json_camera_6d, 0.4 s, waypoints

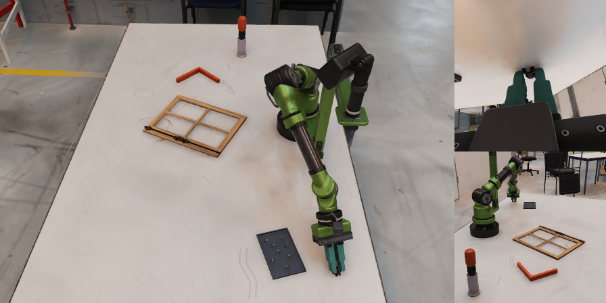R 296 311 1154, 16 98 8, 97 -18 17, 14. Camera 1043, -1 -72 -69
{"arm": {"position": [0.296, 0.311, 1.154], "rotation": [-0.178, -0.049, 0.983, 0.970, -0.175, 0.167], "gripper": 0.014}}

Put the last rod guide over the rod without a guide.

{"arm": {"position": [0.286, 0.262, 1.123], "rotation": [0.064, -0.143, 0.988, 0.991, -0.105, -0.080], "gripper": 0.010}}
